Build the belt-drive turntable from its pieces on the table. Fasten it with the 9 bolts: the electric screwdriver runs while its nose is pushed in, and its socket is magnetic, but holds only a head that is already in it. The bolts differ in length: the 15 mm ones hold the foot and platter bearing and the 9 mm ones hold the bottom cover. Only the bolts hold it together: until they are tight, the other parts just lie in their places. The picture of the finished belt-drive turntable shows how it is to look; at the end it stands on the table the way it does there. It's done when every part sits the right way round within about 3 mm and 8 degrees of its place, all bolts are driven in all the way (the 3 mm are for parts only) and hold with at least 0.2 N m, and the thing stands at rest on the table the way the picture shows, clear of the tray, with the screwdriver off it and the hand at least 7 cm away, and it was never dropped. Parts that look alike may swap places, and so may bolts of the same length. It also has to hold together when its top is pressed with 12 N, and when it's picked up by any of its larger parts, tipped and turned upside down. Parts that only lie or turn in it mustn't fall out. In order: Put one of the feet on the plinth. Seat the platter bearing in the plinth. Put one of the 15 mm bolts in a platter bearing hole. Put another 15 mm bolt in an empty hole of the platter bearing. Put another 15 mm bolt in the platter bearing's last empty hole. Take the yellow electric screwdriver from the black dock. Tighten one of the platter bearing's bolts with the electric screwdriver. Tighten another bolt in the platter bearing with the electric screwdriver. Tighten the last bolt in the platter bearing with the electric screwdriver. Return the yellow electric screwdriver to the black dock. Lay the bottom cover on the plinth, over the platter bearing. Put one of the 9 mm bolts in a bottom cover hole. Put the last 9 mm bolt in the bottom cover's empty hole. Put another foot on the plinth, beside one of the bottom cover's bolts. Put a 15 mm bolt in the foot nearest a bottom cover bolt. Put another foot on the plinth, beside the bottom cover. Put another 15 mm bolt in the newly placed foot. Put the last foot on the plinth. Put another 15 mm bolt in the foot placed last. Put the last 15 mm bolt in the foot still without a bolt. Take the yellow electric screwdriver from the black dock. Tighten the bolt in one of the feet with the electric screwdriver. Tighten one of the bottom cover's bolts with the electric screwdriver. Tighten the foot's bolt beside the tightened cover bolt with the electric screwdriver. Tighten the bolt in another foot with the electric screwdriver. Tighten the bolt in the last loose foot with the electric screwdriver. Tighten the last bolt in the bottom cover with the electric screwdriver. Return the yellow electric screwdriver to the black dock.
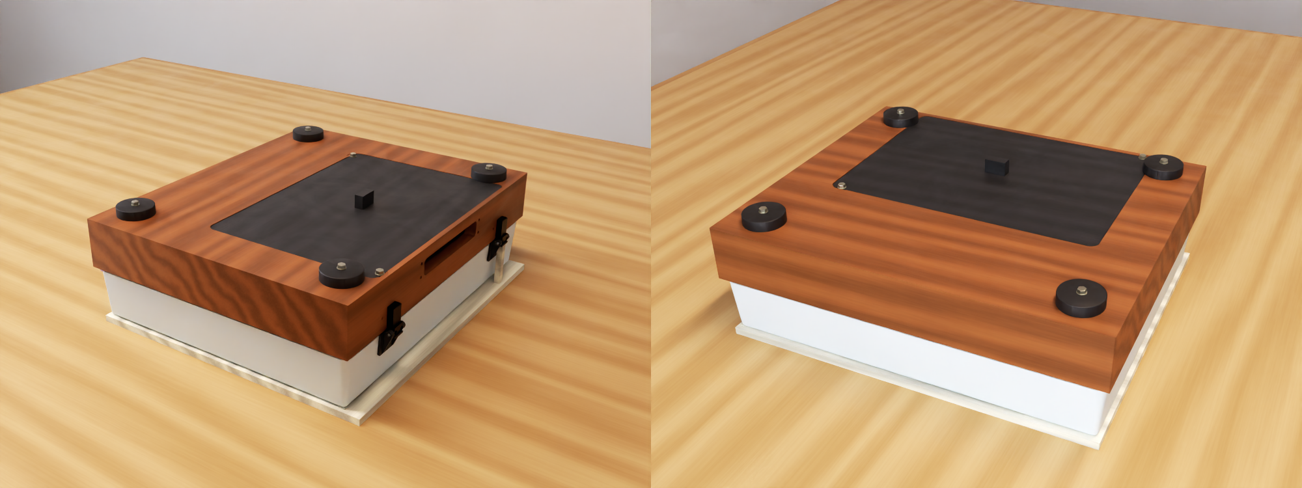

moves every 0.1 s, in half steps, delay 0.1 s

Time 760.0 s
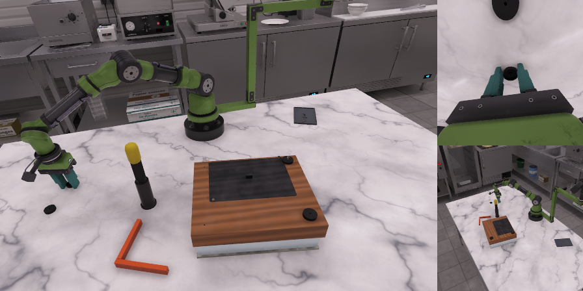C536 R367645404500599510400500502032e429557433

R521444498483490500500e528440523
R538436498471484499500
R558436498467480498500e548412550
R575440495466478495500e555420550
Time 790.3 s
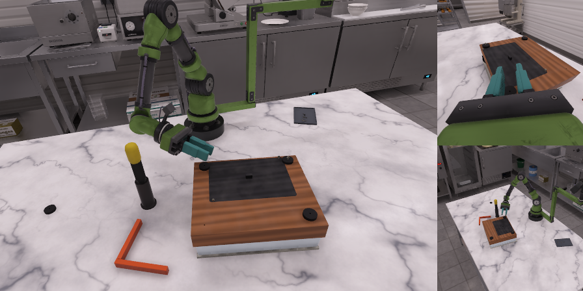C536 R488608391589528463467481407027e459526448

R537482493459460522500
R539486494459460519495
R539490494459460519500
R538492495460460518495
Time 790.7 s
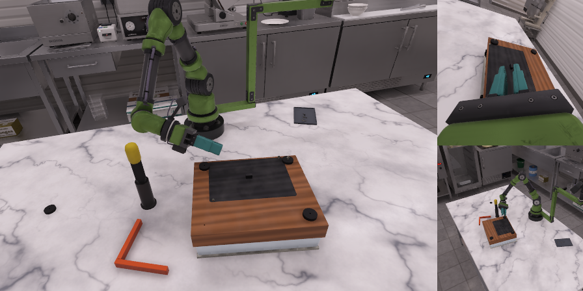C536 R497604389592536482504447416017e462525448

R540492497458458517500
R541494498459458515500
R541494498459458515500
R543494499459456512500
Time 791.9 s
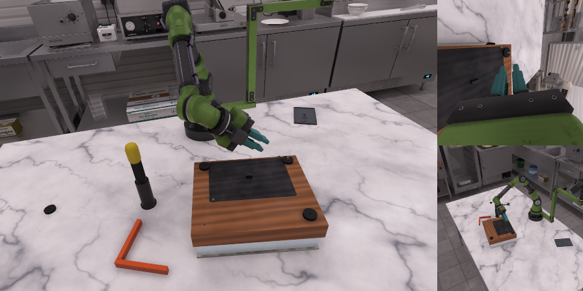C536 R525601389575563521560422519015e471527443

R561504515463448503505
R563506519464448501500
R565506523464448501500
R567506524466446500500
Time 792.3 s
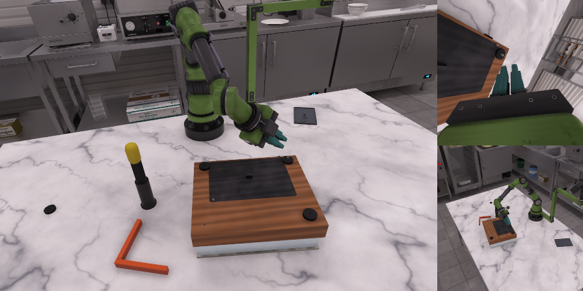C536 R539602392562572530543436564010e476528440

R569506528467446498500
R568508532467444498500
R569510538468444496500
R571512545471442496500
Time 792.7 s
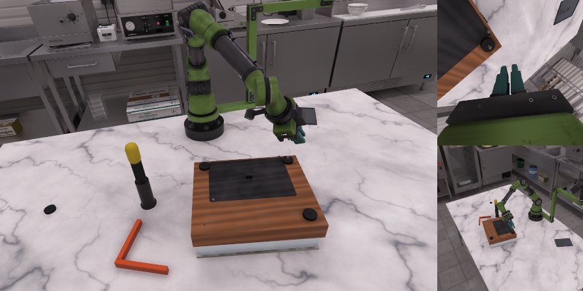C536 R552603397551579533516453587010e483530438

R571514552471442496500
R569516555471440496500
R568514559472440494500
R566514565473440493500
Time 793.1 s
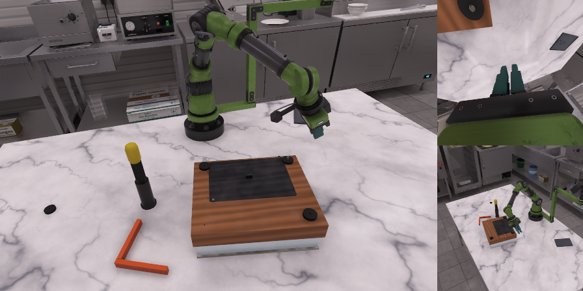C536 R569606408537586534469476592010e492532437

R561516572475438494500
R557516578476436495500
R550518584478436494500
R544522589479438495500
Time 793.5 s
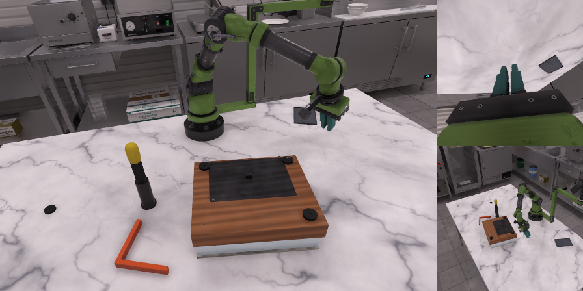C536 R582610424525592532430494571010e501534438

R536524593479436495500
R529526596481436496500
R524526599484436495500
R519526600484434495500
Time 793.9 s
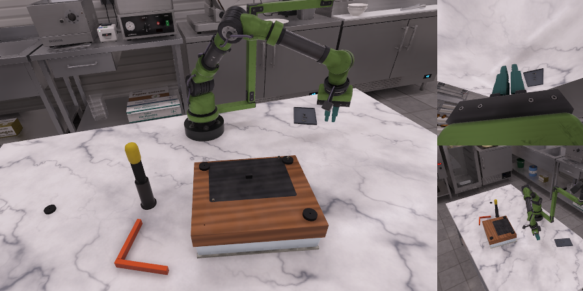C536 R590615443514595527405506531010e510535442

R513524598482434497500
R507526599484434498500
R500528599487434498500
R491530597487434498500
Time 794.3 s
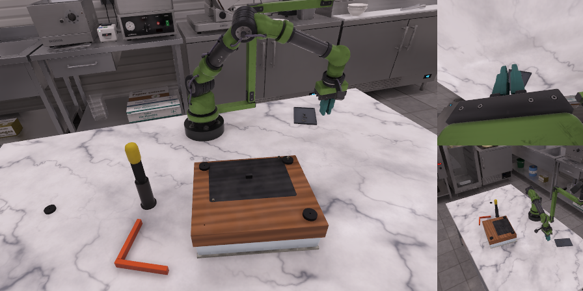C536 R593620464505598519402508482010e518537448

R485534595485434497500
R479536594485434497500
R474540590487434498500
R468546585488436499500
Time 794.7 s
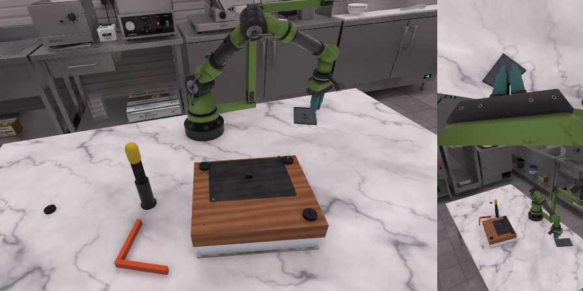C536 R591626483500599511419507442010e524537456

R471550570488446499500
R480550547493464500500
R490546525496482499500
R496534509498494499500
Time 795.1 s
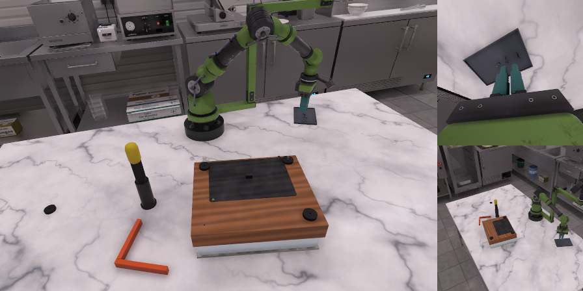C536 R585638500498600501453500412010e530540462

R500520503
hold
R500502500
hold
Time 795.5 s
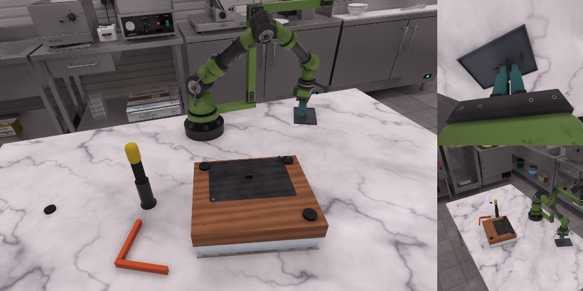C536 R584643501498600500455499411010e532542463

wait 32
R500502500
R500504500500502500500
R502506501
R502508501500502500500
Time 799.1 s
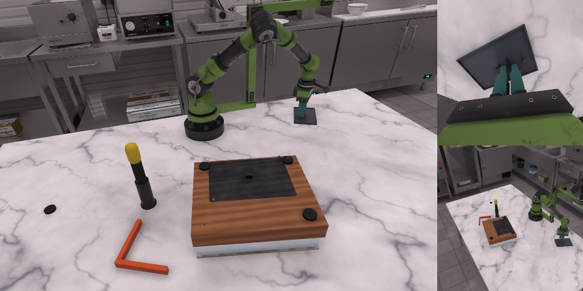C536 R584643501498600500454500411010e532542463

R502508501
R502506501
R503504500
R503504500
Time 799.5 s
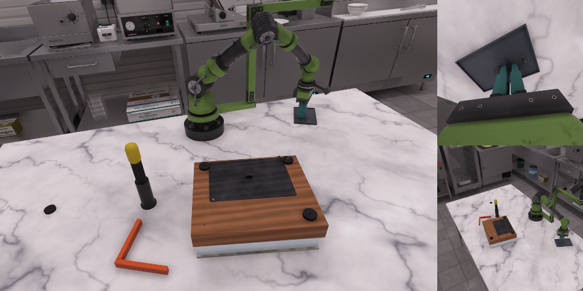C536 R584645501498600500454500411010e533543463

R500506500
R499508502
hold
hold
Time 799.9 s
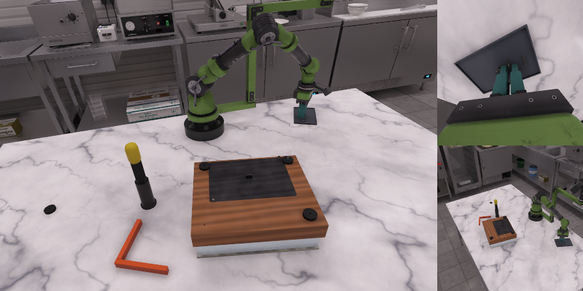C536 R585646501499600500454500411010e534544463

R500502500500500500497
hold
R500502500502500501497
R498502499502502501497
hold
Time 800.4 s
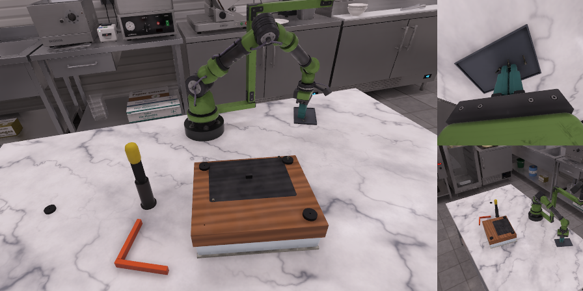C536 R585646502499600501454500411006e534544463

hold
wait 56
R500500500
R498486499
R498468496498500499500
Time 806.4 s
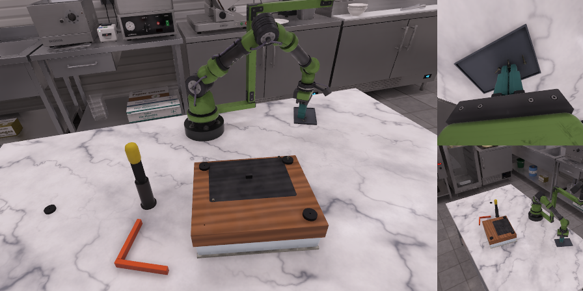C536 R584646501498600501453500412006e534544463

R499446482498506493500
R500434463494514488500
R499436440491524481500
R495444425490530476500
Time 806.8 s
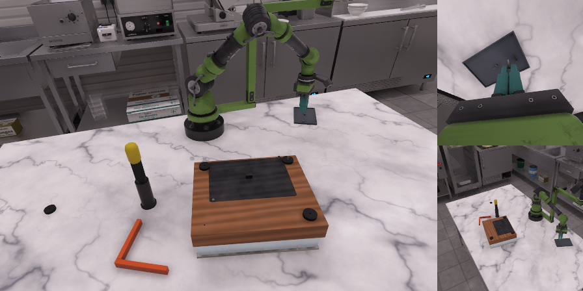C536 R584634496505600498447501415006e527537463

R490456411489534475500
R488466407490536473500
R485474405491538471500
R479476403493538473500
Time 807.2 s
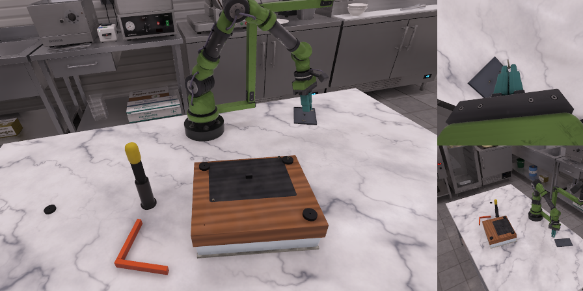C536 R583626480520597489430506429006e511526464

R475480402497540473500
R469486403501540471500
R463488404505540469500
R461488405508542469500
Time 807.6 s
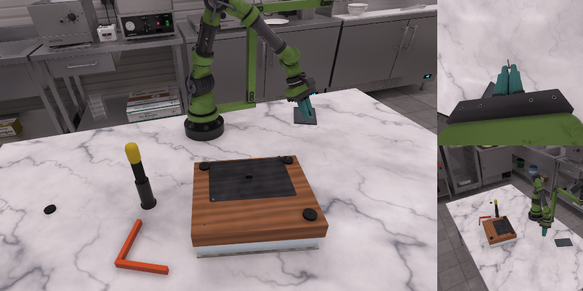C536 R576622456537590477414524454006e498519468

R459488406512542467500
R459488411516540465500
R463488426518534469500
R470490443516528475500
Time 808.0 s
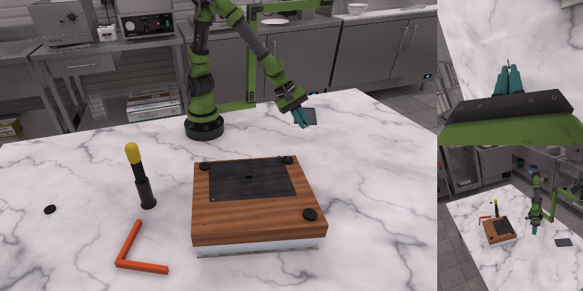C536 R569619439550583473413546481006e489517473

R474490451514524478500
R470486446516526472500
R463482436522528466500
R455480433525530462500
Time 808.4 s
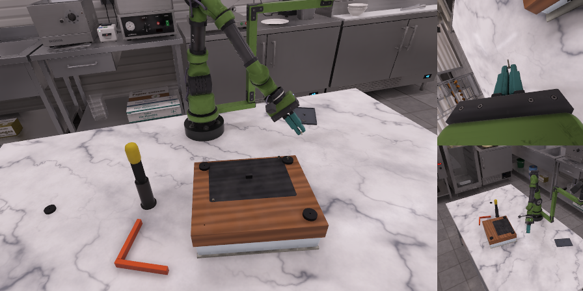C536 R561616425562573471425566507006e484516471

R447478434527532460500
R443474436527530460500
R441474438527528460500
R435474440527528460500
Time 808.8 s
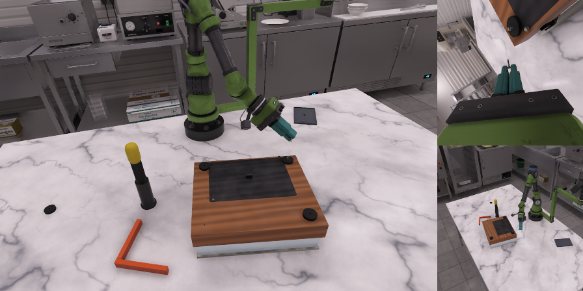C536 R550612411575559470451580535006e479516468

R426472441528526458500e474506474
R417474447529524460500
R413476454531522461500
R407480462534520463500
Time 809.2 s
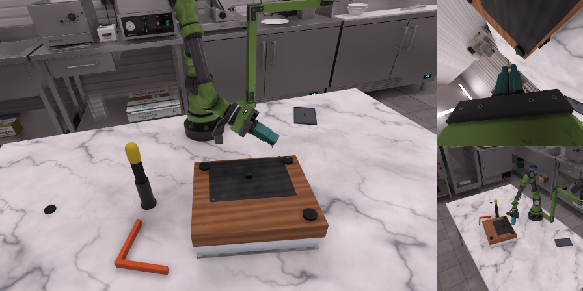C536 R534606400584543466484579559006e473518463

R404486469539516464500
R400492477543514465500
R399496486549514464500
R401502493553512464500e446524473
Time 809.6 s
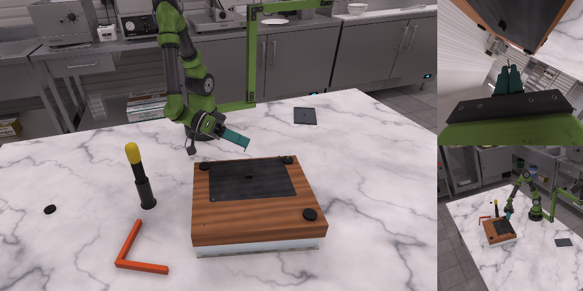C536 R515603394589531466508563577006e462521457

R405504495556508464500e453528466
R409508496555506466500e461532459
R415516498551504468500e459538458
R436526500539504474500e465540457
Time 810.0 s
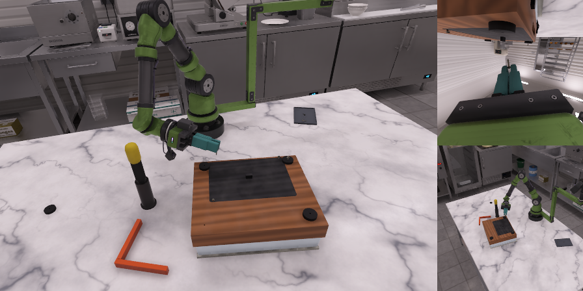C536 R494604393593520469526524594006e452527451

R458534499526502482500
R481532499513502489500
R493526500
R498516499
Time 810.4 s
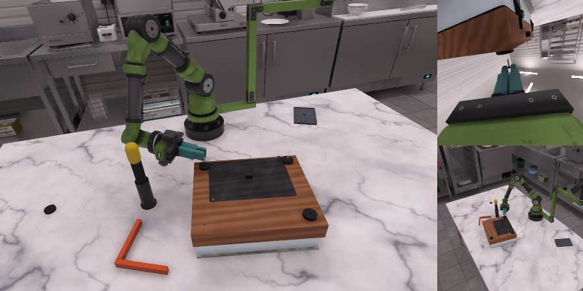C536 R484611393595512471529500596006e445535443

R501508498
hold
hold
hold
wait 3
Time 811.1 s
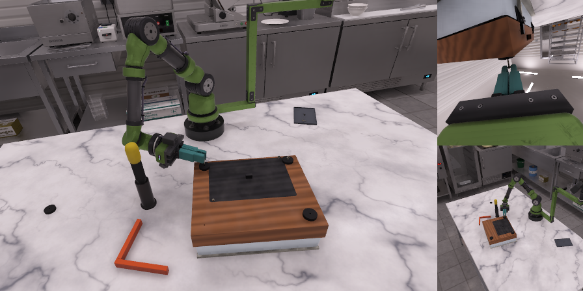C536 R484613393595512471529500596006e444536442

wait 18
R500502500497500500500
R500506500494500501500
R500508500496500502500
R502506501
R503504500
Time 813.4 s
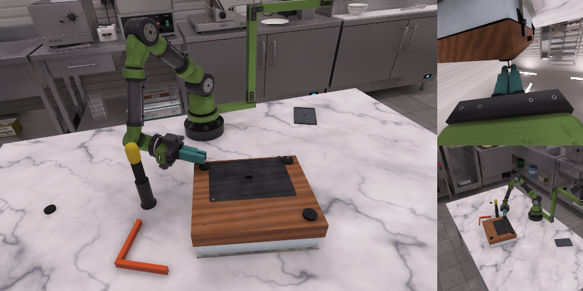C536 R484614393595512470529503596006e444536441

R501506498
hold
hold
R500506500
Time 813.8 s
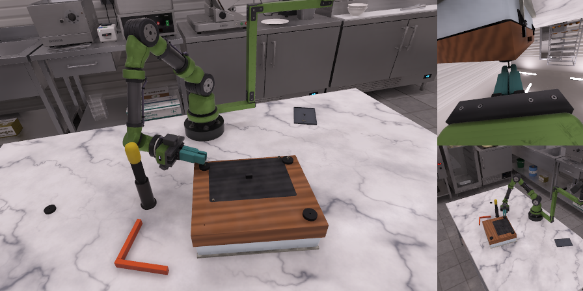C536 R484614393595512471529503596006e444537441

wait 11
R500502500
R500498500
hold
hold
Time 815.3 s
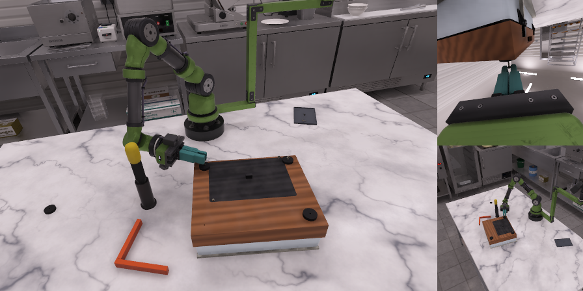C536 R484614393595512470529503596006e444537441

R500502500
R500504500
R500504500
R500506500
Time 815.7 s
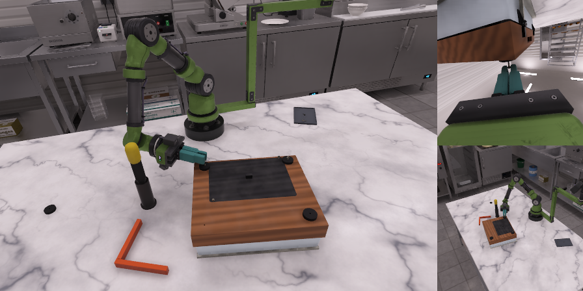C536 R484614393595513471529503596006e444537441

hold
hold
hold
hold
hold
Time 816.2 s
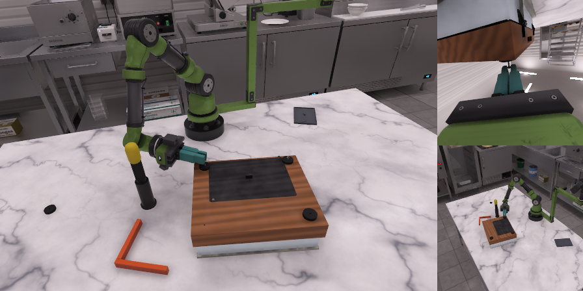C536 R484614393595512471529503596006e443537441

hold
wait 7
R500504500
R500500500
R500498500
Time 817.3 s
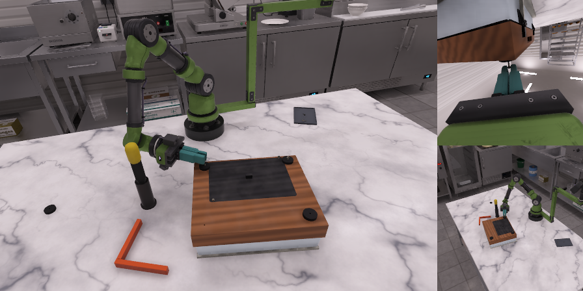C536 R484614393595512471529503596006e443537441

hold
hold
R500502500
R500504500
R498506499
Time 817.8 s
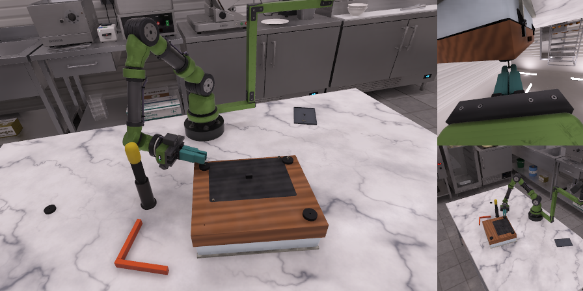C536 R484614393595513471529503596006e444536441

hold
hold
hold
hold
hold
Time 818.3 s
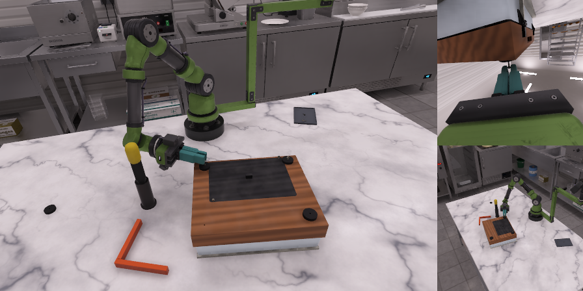C536 R484614393595512471529503596006e443537441

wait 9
R500502500
R500498500
hold
hold
R498502499
